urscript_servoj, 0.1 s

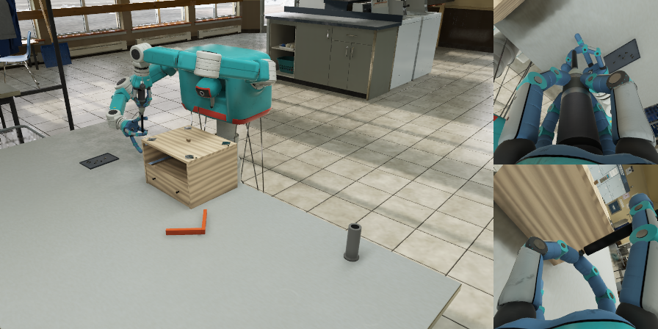R joints 42 51 -57 95 -27 42 159, 439 -83 915, 0 99 -12, 98 3 22, 0, tips 0 -5 110, 76 0 122, 0 6 110, -76 0 122. L joints 106 22 -74 77 -74 84 88, 441 -63 1062, 1 -16 -99, 98 17 -1, 22, tips 0 16 122, 17 0 122, 0 -20 122, -19 0 122. Torso joints 429. Base. Camera 1450 1383 1588, -68 -59 -43, -65 76 0
servoj([0.7276, 0.8911, -0.9975, 1.6514, -0.4644, 0.7358, 2.7821]) # right
rq_move(255) # right
set_thumb([0.000, -0.005, 0.110]) # right
set_index([0.076, 0.000, 0.122]) # right
set_middle([0.000, 0.006, 0.110]) # right
set_ring([-0.076, 0.000, 0.122]) # right
servoj([1.8495, 0.3800, -1.2872, 1.3433, -1.2972, 1.4679, 1.5283]) # left
rq_move(210) # left
set_thumb([0.000, 0.016, 0.122]) # left
set_index([0.017, 0.000, 0.122]) # left
set_middle([0.000, -0.020, 0.122]) # left
set_ring([-0.019, 0.000, 0.122]) # left
set_torso([0.429])
set_base([0.000, 0.000, 0.0000])

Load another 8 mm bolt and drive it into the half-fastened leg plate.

servoj([0.7265, 0.8908, -0.9962, 1.6507, -0.4653, 0.7365, 2.7826]) # right
set_thumb([0.000, -0.002, 0.108]) # right
set_index([0.075, 0.000, 0.122]) # right
set_middle([0.000, 0.000, 0.106]) # right
set_ring([-0.076, 0.000, 0.121]) # right
servoj([1.8507, 0.3806, -1.2861, 1.3434, -1.2963, 1.4689, 1.5284]) # left
rq_move(240) # left
set_thumb([-0.001, -0.009, 0.105]) # left
set_index([-0.018, 0.005, 0.095]) # left
set_middle([-0.003, 0.013, 0.099]) # left
set_ring([0.018, 0.004, 0.093]) # left
set_base([0.000, 0.000, -0.0003])
